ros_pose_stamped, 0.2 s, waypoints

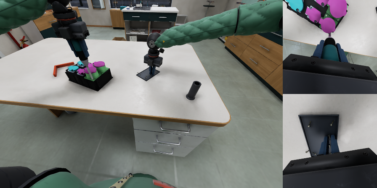R 758 9 15, 0 0 -100, -42 -91 0, 9. L 567 335 222, 1 -1 -100, 1 -100 1, 36. Base. Camera 141 13 434, 69 8 -72, 12 -99 0
right_pose: {position: {x: 0.7581, y: 0.0094, z: 0.0150}, orientation: {x: 0.977, y: -0.213, z: 0.002, w: 0.001}}
right_gripper: {position: 0.0085}
left_pose: {position: {x: 0.5669, y: 0.3352, z: 0.2217}, orientation: {x: 1.000, y: 0.006, z: 0.003, w: 0.004}}
left_gripper: {position: 0.0357}
base: {forward: 0.0000, left: 0.0000, turn_left: 0.000}

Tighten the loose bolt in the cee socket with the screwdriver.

right_pose: {position: {x: 0.7580, y: 0.0096, z: 0.0143}, orientation: {x: 0.977, y: -0.213, z: 0.002, w: 0.001}}
right_gripper: {position: 0.0093}
left_pose: {position: {x: 0.5660, y: 0.3338, z: 0.2220}, orientation: {x: 1.000, y: 0.006, z: 0.002, w: 0.003}}
left_gripper: {position: 0.0300}
